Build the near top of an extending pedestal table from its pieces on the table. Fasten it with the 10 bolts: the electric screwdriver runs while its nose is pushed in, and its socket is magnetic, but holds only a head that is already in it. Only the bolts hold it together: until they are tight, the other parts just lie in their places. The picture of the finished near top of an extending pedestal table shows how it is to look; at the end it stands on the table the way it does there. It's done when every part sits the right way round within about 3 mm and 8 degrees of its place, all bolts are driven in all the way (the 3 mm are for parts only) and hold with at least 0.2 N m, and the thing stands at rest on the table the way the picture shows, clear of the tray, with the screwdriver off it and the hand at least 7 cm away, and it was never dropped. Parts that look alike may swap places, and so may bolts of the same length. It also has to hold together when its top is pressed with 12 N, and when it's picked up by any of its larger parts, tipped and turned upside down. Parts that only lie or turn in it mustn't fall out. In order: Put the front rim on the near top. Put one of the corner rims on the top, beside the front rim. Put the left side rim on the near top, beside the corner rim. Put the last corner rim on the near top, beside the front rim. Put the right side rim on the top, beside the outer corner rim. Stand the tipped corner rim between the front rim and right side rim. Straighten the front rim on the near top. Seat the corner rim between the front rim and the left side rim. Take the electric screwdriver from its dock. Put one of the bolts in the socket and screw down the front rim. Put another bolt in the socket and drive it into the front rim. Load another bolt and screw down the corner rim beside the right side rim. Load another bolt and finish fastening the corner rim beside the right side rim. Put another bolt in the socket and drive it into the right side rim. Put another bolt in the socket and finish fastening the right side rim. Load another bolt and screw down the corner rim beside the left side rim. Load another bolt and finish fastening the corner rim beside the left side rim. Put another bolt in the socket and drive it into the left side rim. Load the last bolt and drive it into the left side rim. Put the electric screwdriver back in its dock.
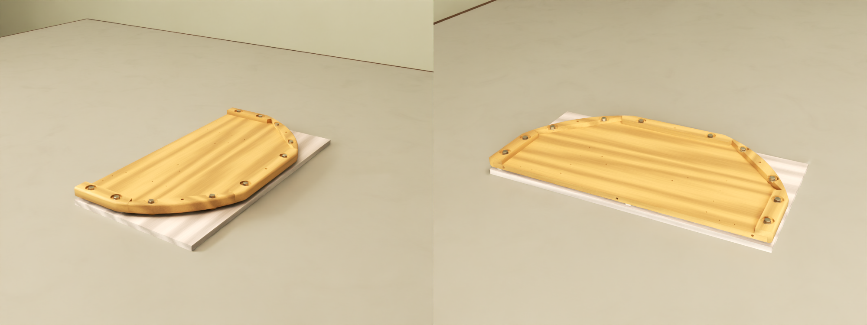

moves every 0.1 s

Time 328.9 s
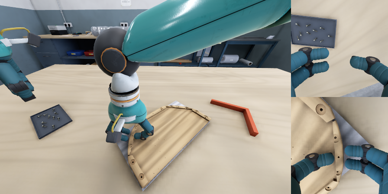C536 R489567292500600501401500513015t500484630i512516630m488515631e558482285 L425535300500600500582500442030t500524630i512477631m488477631e371489251 E503536

R501500503500501506500
R500500501
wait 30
Rt500501500m500499500
Rt500501499i500499500m500499499
R500501500t500503498i500498499m500497499
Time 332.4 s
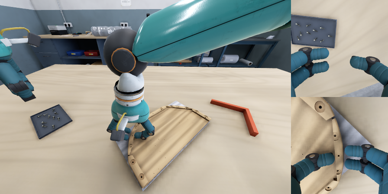C536 R491568296495600501401495514014t500484629i512515630m488515630e563483288 L427535304500600500581500442030t500524630i512477631m488477631e373489255 E503536

R501502500t500503498
Ri500498499
hold
Rt500499502i500500501m500501501
hold
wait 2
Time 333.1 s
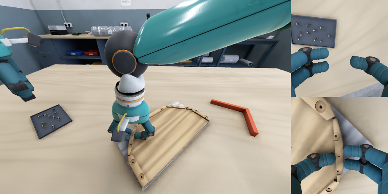C536 R491568296495600501401495514011t500486630i512514630m488514631e564483288 L427535304500600500581500442030t500524630i512477631m488477631e373489254 E503536

hold
Rt500505500i500495500m500495500
hold
Rt500505500i500495500m500495500
Rt500501499i500499499m500499499
Rt500503497i500498498m500497497
hold
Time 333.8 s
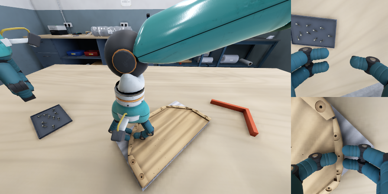C536 R491568296495600501401495514007t500488630i512512631m488512631e564483288 L427535304500600500581500442030t500524630i512477631m488477631e373489255 E503536

Rt500504497i500497498m500496498
hold
hold
hold
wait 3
R500500499500499500500
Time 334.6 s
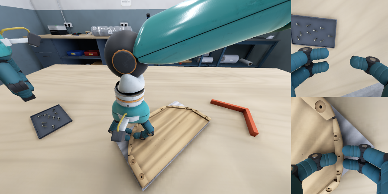C536 R491568296495600501401495514007t500488630i512512631m488512631e564483288 L427535304500600500581500442030t500524630i512477631m488477631e373489255 E503536

R500501498
R500501498500499500500
hold
R501501499
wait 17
Rt500503498
hold
hold
hold
hold
hold
hold
hold
hold
hold
hold
hold
hold
hold
hold
hold
hold
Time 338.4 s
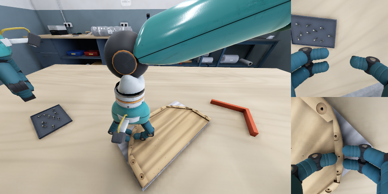C536 R491568295495600501401495513007t500488630i512512631m488512631e564483288 L427535304500600500581500442030t500524630i512477631m488477631e373489254 E503536

R501500499
Rt500501499i500498499m500498499
Rt500499500i500501500m500501500
Rt500497500i500503500m500503500
Rt500495500i500504500m500504500
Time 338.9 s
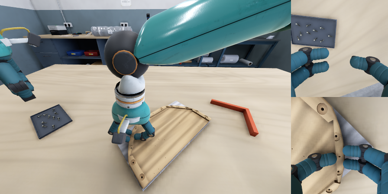C536 R492568295495600501401495513010t500487629i512513631m488513631e564483288 L428535304500600500581500442030t500524630i512477631m488477631e373489255 E503536

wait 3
Rt500499500i500501500
Rm500501499
hold
R500499500m500501500
hold
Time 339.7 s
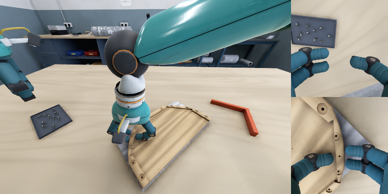C536 R492568295495600501401495513017t500483629i512516631m488516630e564483288 L427535304500600500581500442030t500524630i512477631m488477631e373489255 E503536

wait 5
Rt500498500i500501500m500501500
R500495500
R500490500t500497500i500503500m500503500
R501488503500504500500
R504490508500509500500
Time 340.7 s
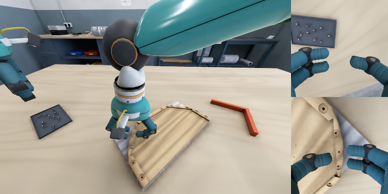C536 R492565296495600501401495515022t500480629i512519631m488519631e565481288 L427535304500600500581500442030t500524630i512477631m488477631e373489254 E503536

R509493515500516500500
R512497521500522500500
R514500523500525500500
R515501523500526500500
R514501523500526500500e505499499
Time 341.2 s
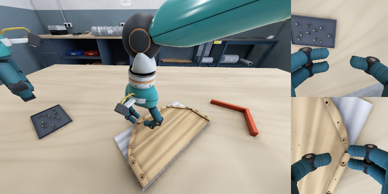C536 R498563305496600502413495549023t500480629i512519631m488520631e570481288 L427535304500600500581500442030t500524630i512477631m488477631e373489254 E503536

R512502524500525500500
R510503522500521500500
R509505516500517500500
R505506509501509500500
R501506502501503500500
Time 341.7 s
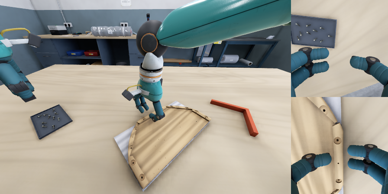C536 R504565316497600504439495579023t500480629i512520631m488520631e571482287 L428536304500600500581500442030t500524630i512477631m488477631e373490254 E503536

R500504500
R500501500
hold
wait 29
R500501500t500502500m500499500
R500503500t500504499i500498499m500498499
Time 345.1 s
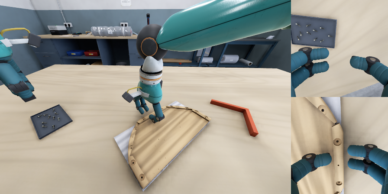C536 R504566316497600505439494579022t500480629i512519631m488519631e571483287 L427535304500600500581500442030t500524630i512477631m488477631e373490254 E503536

R500505499t500505499i500497499m500497499
R501505499
R501505499m500498499
R500504500t500498501i500500501m500500501
R499503500t500497501
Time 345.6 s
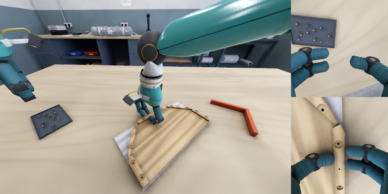C536 R504569316497600505439494579016t500484629i512517630m488517630e571485287 L427535304500600500581500442030t500524630i512477631m488477631e373490254 E503536

Rm500501501
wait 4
Rt500502500i500498500m500498500
Rt500505500i500495500m500495500
Rt500505500i500495500m500495500
Rt500504500i500495500m500495500
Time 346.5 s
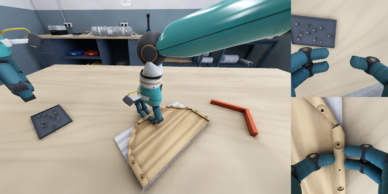C536 R504569316497600505439494579012t500485630i512514631m488514631e570485287 L427535304500600500581500442030t500524630i512477631m488477631e373490254 E503536

Rt500499500i500499499m500499499
Rt500500499i500498499m500498499
Rt500502498i500497498m500498498
Rt500503498m500497498
Ri500497499m500497499
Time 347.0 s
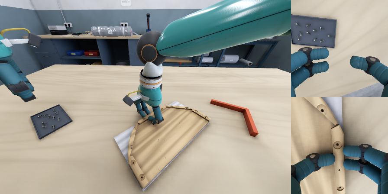C536 R504569316497600504439494579011t500485629i512513631m488513630e570485287 L427536304500600500581500442030t500524630i512477631m488477631e373490254 E503536

hold
hold
R500500499
R500500499500499500500
R500500499500498500500
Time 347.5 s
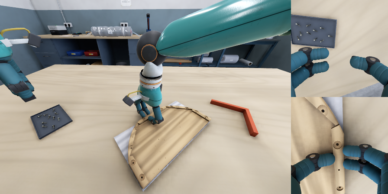C536 R504569316497600505439494579011t500485629i512513631m488513631e570485286 L427536304500600500581500442030t500524630i512477631m488477631e373490254 E503536

R500500498
R501500498499499500500
R501501499
Rt500503499
hold
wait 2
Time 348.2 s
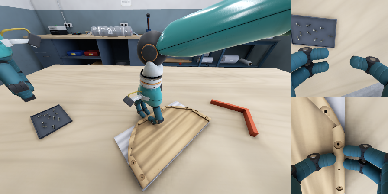C536 R504569315497600504438495578009t500486628i512513631m488513631e571485287 L427536304500600500581500442030t500524630i512477631m488477631e373490254 E503536

hold
hold
Rm500497499
hold
hold
Ri500496498
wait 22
Ri500497499
Rt500501500i500499500m500500499
R500500500t500499500i500501500m500502500
Rt500496500i500503500m500504500
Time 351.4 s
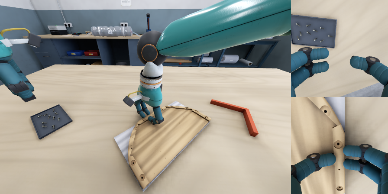C536 R504569315497600504438495578010t500486629i512513631m488513631e571485287 L427535304500600500581500442030t500524630i512477631m488477631e373490254 E503536

R499500500t500497500
hold
hold
Rt500496501i500504500m500504500
hold
R499500501
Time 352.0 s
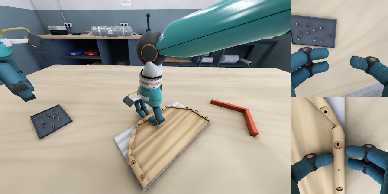C536 R504569315497600504438495578021t500480629i512518631m488519631e570485287 L427535304500600500581500442030t500524630i512477631m488477631e373489254 E503536

hold
hold
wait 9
R500497500t500499500i500501500
R500493500
R500486500t500498500i500502500m500501500
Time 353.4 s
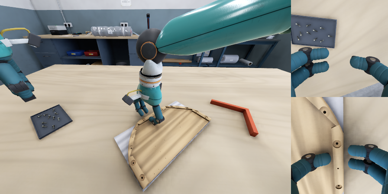C536 R503568315497600504437495578024t500479630i512520631m488520631e571484287 L427535304500600500581500442030t500524630i512477631m488477631e373490254 E503536

R500479500
R500475501t500498500i500502500m500502500
R500476500e503483503
R500481500m500502500
R500488501t500499500
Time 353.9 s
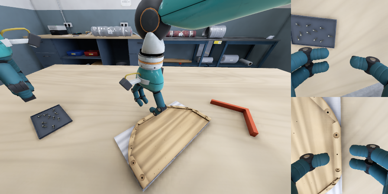C536 R503556316497600504437495578029t500477630i512522631m488522631e573477288 L427535304500600500581500442030t500524630i512477631m488477631e373490254 E503536

R500494500
R500497500
hold
hold
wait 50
R501500500
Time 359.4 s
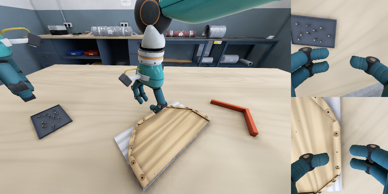C536 R503554316497600504438495578030t500476629i512522631m488523631e573476288 L427535304500600500581500442030t500524630i512477631m488477631e373489254 E503536

R505501502500503500500
R512503505500508500500t500501500i500499500m500499500
R524506510500516500500m500498500
R534508514500524500500m500499500
R539510518500528500500t500504499i500497499m500497499
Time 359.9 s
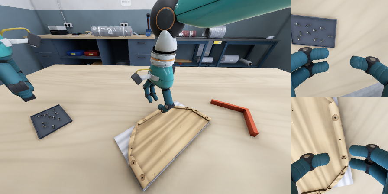C536 R513556320498600504458495590028t500477629i512522631m488522631e580477286 L428535304500600500581500442030t500524630i512477631m488477631e373489254 E503536

R541510520500530500500t500508497i500494497m500494497
R542509519500531499500t500513494i500489495m500489495e520501493
R539510516500528499500t500513493i500489495m500489495
R529513511501520500500t500508497i500493498m500493498
R517515505501512500500t500492505i500505504m500505504
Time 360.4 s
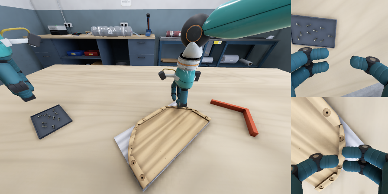C536 R534562329500600505508495600002t500491623i512510626m488511626e590480282 L427535304500600500581500442030t500524630i512477631m488477631e373490254 E503536

R507513501500506500500
R503510499t500491505
R501506499m500503501
R500502500
hold
